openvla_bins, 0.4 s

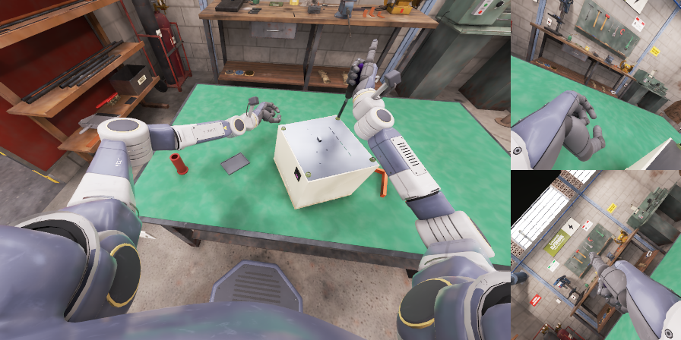R 280 -342 535, -60 -72 35, 80 -57 19, 0, tips 65 95 80, 22 35 63, 6 31 58, -11 28 52, -28 41 70. L 105 -230 711, 91 10 40, 12 86 -50, 6, tips 18 -32 106, 18 -62 108, 6 -43 74, -10 -40 66, -21 -39 59. Base. Camera 1382, 0 -58 -82

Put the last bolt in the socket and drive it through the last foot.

126 128 128 128 128 128 0 128 128 128 128 128 128 128 128 128 128 128 128 128 128 128 128 128 128 128 128 128 15 128 128 128 128 128 128 128 128 128 128 128 128 128 128 128 128 128 128
